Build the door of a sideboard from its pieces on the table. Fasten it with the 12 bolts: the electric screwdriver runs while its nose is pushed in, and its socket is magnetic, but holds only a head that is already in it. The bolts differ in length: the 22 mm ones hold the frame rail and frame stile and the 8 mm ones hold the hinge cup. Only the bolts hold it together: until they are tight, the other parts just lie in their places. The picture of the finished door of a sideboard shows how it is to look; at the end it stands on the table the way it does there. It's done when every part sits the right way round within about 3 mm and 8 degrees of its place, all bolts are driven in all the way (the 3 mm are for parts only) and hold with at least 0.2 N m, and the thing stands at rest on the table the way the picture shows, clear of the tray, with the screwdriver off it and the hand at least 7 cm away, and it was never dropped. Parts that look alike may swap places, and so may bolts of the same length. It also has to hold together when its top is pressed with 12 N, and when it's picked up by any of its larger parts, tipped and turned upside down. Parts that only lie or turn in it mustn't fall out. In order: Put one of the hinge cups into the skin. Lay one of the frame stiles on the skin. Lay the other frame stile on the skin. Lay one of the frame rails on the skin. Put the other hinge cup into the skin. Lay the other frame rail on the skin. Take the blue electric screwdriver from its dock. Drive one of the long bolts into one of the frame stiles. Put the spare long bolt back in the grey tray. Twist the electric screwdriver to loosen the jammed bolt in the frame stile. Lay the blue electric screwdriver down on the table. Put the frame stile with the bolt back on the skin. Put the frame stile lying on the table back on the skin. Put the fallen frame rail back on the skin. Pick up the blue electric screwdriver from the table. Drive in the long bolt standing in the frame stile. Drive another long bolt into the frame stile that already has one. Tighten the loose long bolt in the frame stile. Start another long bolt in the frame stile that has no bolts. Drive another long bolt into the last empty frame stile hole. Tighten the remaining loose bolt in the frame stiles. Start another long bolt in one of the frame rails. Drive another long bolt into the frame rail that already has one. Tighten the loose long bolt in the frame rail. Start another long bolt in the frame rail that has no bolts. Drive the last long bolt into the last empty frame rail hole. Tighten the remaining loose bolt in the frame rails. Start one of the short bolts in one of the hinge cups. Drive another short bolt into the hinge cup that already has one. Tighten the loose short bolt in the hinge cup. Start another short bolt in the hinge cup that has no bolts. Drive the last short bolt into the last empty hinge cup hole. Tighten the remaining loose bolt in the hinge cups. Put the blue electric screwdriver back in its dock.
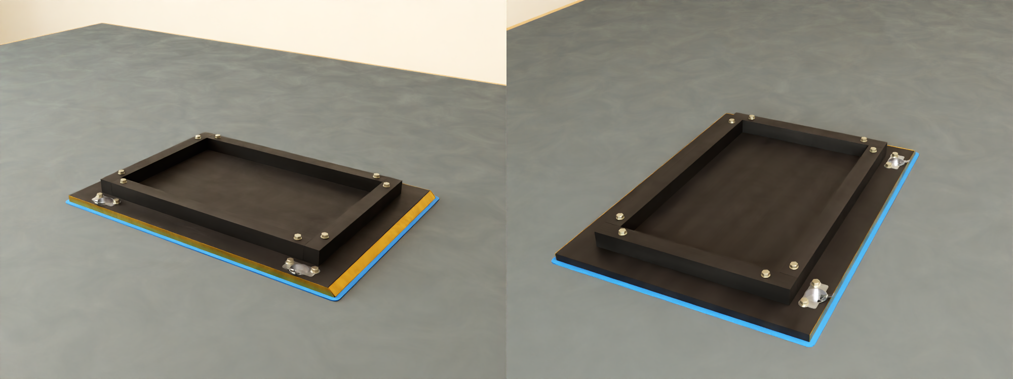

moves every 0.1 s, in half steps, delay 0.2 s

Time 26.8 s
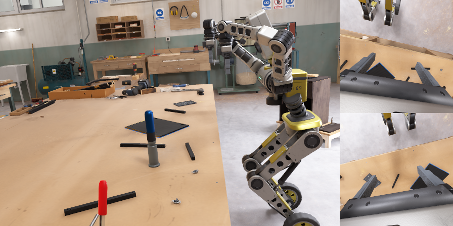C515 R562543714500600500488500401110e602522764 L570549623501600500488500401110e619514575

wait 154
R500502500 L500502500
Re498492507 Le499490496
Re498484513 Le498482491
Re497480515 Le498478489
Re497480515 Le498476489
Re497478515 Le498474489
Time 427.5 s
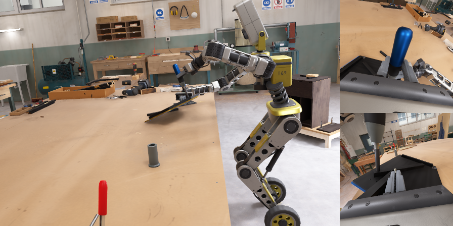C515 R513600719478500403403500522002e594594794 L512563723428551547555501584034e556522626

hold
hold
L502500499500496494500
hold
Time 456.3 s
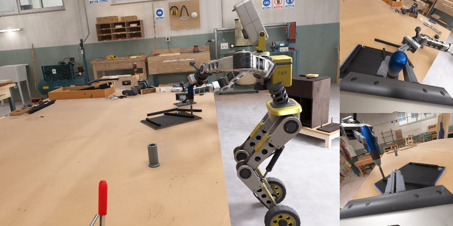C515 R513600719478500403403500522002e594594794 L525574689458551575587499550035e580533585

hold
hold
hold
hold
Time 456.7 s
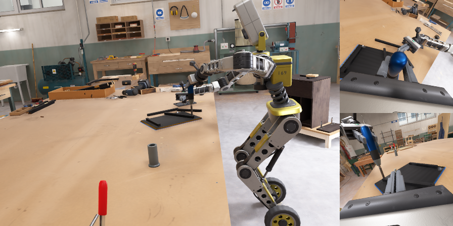C515 R513600719478500403403500522002e594594794 L525574689457551575587499550034e580533585

hold
hold
hold
hold
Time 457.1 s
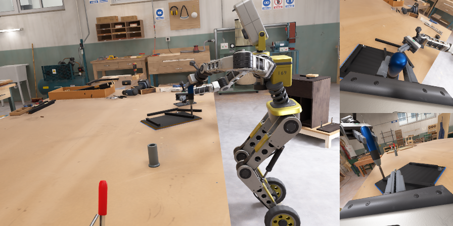C515 R513600719478500403403500522002e594594794 L524574689457551575586499550034e580532585

hold
hold
hold
hold
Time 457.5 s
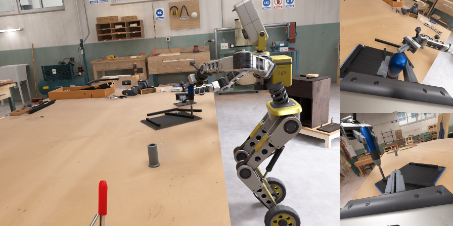C515 R513600719478500403403500522002e594594794 L525574689457551575587499550035e581533585

hold
L500500500494500500500
hold
hold
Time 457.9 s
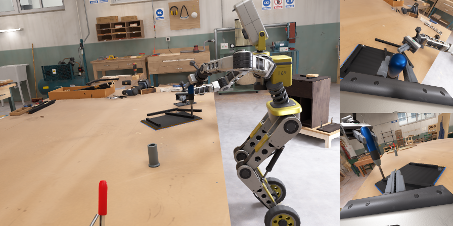C515 R513600719478500403403500522002e594594794 L525574689457551574586499550035e580532585

hold
L500502500498500501500
hold
hold
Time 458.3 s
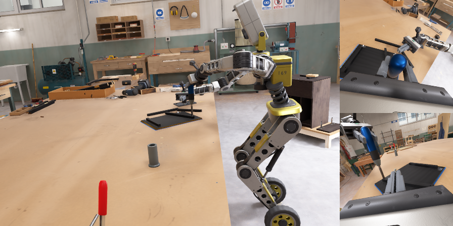C515 R513600719478500403403500522002e594594794 L525574689458552574587499550034e580532585

L500502500
hold
hold
hold
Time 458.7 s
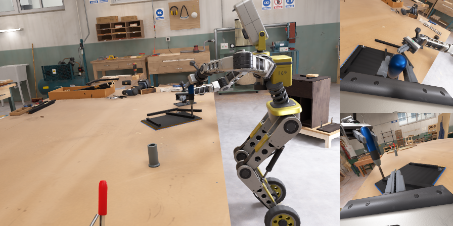C515 R513600719478500403403500522002e594594794 L525574689457550575587499550034e581533585

hold
hold
hold
hold
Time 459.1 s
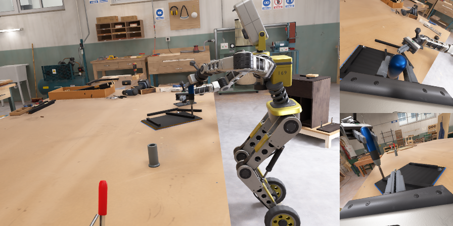C515 R513600719478500403403500522002e594594794 L524574689457549576586499550035e581533585

hold
hold
hold
hold
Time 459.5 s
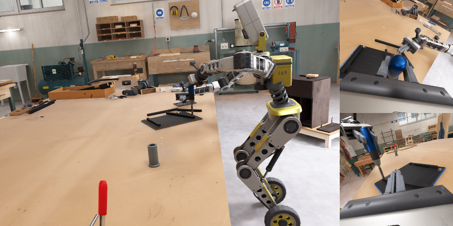C515 R513600719478500403403500522002e594594794 L525574689457550575587499550034e581533585

hold
L501504502
hold
L500502500
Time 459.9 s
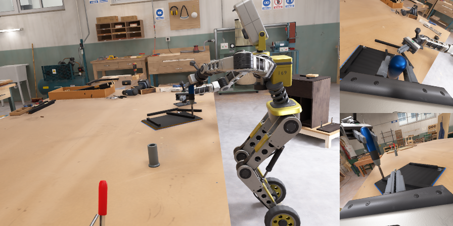C515 R513600719478500403403500522002e594594794 L525574689457549576587499550034e581533585

hold
hold
hold
hold
